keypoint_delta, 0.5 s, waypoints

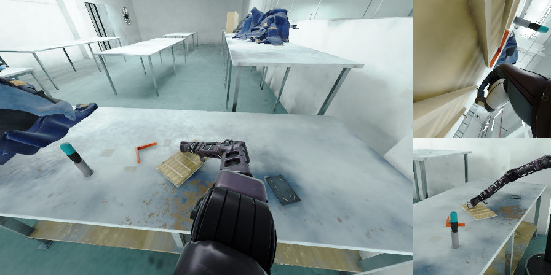R -130 606 663, -9 43 90, -98 11 -15, 0, tips 15 33 91, 16 43 92, 5 36 60, -8 34 53, -18 33 48. Base. Head -70 39. Camera 640, 0 63 77, 100 0 0

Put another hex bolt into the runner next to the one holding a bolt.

R500502500t500501500i500498499m500500500l500500500 B500500500 E500500
